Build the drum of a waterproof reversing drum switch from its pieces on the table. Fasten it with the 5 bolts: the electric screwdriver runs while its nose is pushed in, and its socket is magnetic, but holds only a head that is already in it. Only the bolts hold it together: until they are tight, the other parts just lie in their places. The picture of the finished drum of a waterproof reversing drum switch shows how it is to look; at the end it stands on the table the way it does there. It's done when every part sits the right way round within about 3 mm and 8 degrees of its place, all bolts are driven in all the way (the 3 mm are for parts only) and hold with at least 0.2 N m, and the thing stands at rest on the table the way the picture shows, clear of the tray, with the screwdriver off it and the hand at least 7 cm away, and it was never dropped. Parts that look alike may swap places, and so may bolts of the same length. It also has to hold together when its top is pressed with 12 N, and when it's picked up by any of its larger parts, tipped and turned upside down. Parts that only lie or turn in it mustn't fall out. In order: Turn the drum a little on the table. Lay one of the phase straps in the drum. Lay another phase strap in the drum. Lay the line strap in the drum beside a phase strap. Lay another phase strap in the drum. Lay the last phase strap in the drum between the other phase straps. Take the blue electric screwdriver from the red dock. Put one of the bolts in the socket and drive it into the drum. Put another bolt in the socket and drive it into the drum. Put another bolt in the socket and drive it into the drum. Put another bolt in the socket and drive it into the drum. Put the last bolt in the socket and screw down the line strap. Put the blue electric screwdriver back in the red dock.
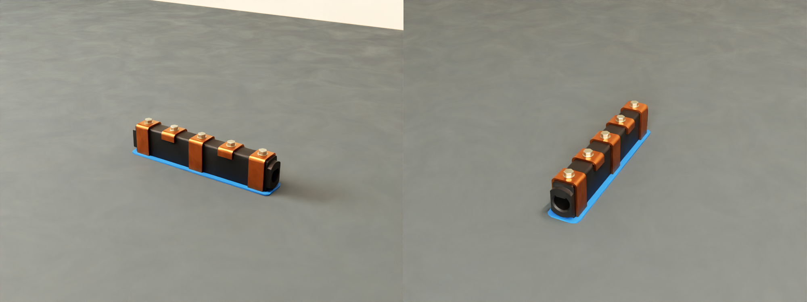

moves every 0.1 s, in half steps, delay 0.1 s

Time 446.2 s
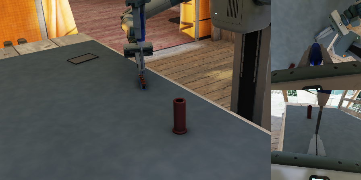C525 R499624562509536407401499490001e487599709 L499586561500600500541500591033e571531517

L504498497
L505498498
L507498499
L507498504
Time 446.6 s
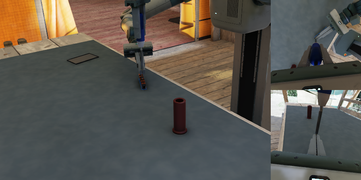C525 R499624562510535407401499490001e487599709 L499586560500600500544500590033e571531516

L504498505
L500498504
L497498501500488500500
L498498499500464500500
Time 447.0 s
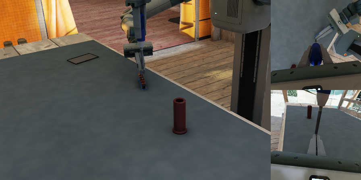C525 R499624562509535407401499490002e487599709 L499586561500600500544500590033e571531516

L501498498500436500500
L503498499499416502500
L504498500499404502500
L504498500499400502500e503484504
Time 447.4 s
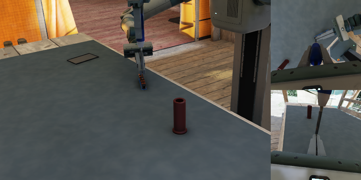C525 R499625562510536407401500490002e487599709 L499586561500600500509500600033e571530517

L504498500500398500500
L504498500500396500500
L503498499500410500500
L503498499500442500500
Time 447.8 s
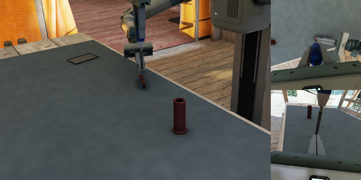C525 R499624562510535407401499490001e487599709 L499586560500600500458500591033e572528517

hold
L503498499500492500500
hold
hold
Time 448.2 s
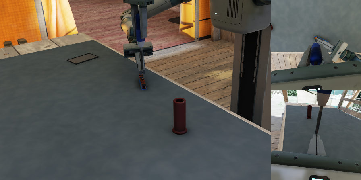C525 R499624562510536407401499490002e487599709 L499586560500600500436500577033e572527517

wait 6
L504496500
L504490500
L505482498
L510482494
R504500500 L513484489
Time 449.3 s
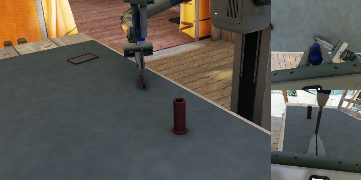C525 R499624562510535407401499490002e487599709 L499585560500600500436500577033e572526517

hold
L507492492
hold
hold
